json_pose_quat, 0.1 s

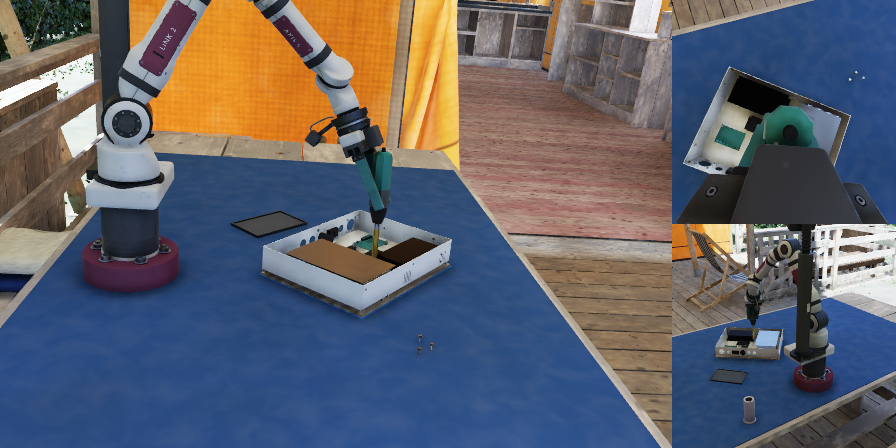R 455 25 160, 42 -20 -89, -40 -92 2, 34. Camera 283 -1167 557, 7 93 -35, 100 -5 8
{"arm": {"position": [0.455, 0.025, 0.160], "rotation": [0.056, 0.951, -0.198, 0.232], "gripper": 0.034}}

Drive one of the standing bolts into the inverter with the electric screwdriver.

{"arm": {"position": [0.455, 0.025, 0.161], "rotation": [0.057, 0.951, -0.198, 0.232], "gripper": 0.000}}
